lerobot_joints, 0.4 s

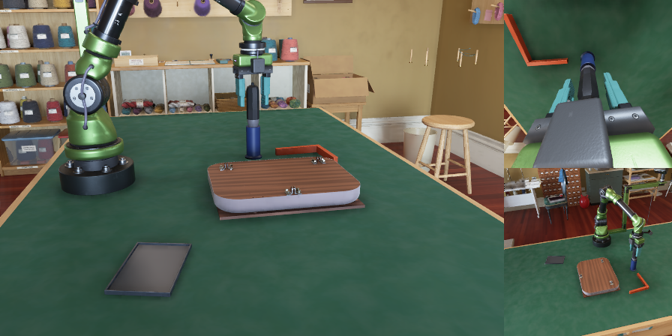R joints 4 22 28 98 -32 74 84, 398 129 159, 0 0 -100, -98 -21 0, 58. Camera 200 -1078 375, 15 94 -32, 99 -16 -1
{"j1.pos": 4.5, "j2.pos": 22.0, "j3.pos": 28.1, "j4.pos": 97.9, "j5.pos": -32.2, "j6.pos": 74.1, "j7.pos": 84.5, "grip.pos": 62}

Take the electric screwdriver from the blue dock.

{"j1.pos": 3.9, "j2.pos": 23.5, "j3.pos": 27.7, "j4.pos": 99.4, "j5.pos": -31.9, "j6.pos": 70.5, "j7.pos": 86.5, "grip.pos": 62}
